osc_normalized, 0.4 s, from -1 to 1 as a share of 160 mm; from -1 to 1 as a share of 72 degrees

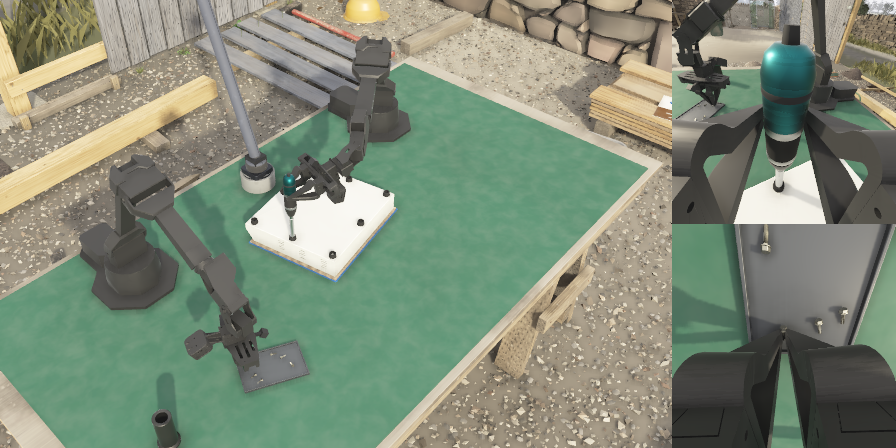R 471 -462 15, 0 0 -100, 93 -38 0, 2. L 292 -142 210, -24 -94 -24, -97 24 1, 31. Camera 1256 -977 1271, -51 53 -67, 73 69 -1

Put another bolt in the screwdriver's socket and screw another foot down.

[0.000, 0.000, 0.000, 0.000, 0.000, 0.000, 1.00, -0.006, -0.001, -0.013, -0.001, -0.006, -0.004, 0.19]
